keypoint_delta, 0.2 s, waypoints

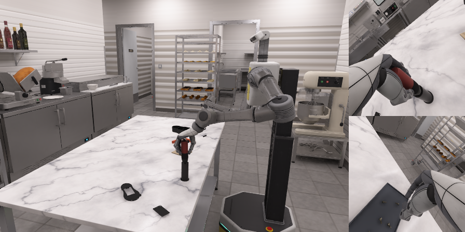R 299 617 2345, 0 100 0, -24 0 97, 3, tips 17 37 122, 19 65 124, 7 47 80, -11 44 72. L 61 500 1205, 0 100 -1, 96 0 -29, 29, tips 16 -32 133, 25 -77 135, 7 -78 135, -11 -72 131. Base. Camera 1424, 0 24 97, 100 0 0

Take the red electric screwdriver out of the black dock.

R500500500502500496499500505t500499500i499500500m500500500r500499500 L501486500484501506512501498t503461482i497527491m500514496r500500500
